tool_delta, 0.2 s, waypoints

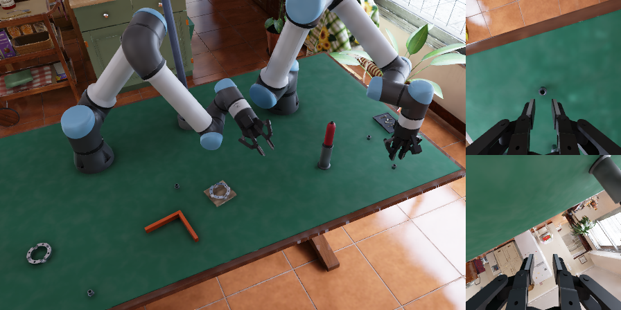R 79 924 963, 50 38 -78, 83 -47 30, 30. L 564 994 980, 0 100 0, -99 0 -13, 26. Camera 1825, -3 71 71, 100 4 0

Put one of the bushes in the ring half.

R519510505486500496492 L500500500
